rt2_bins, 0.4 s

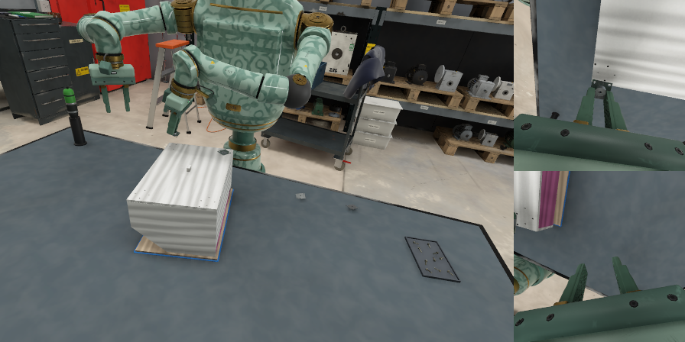R 443 -260 262, 0 0 -100, 71 -70 0, 42. L 415 -95 220, 0 -30 -95, 98 17 -6, 16. Base. Camera 1128 355 574, -84 -20 -51, -29 95 10

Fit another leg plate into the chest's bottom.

0 128 128 128 128 128 128 159 128 128 121 152 118 74 227 128 128 128
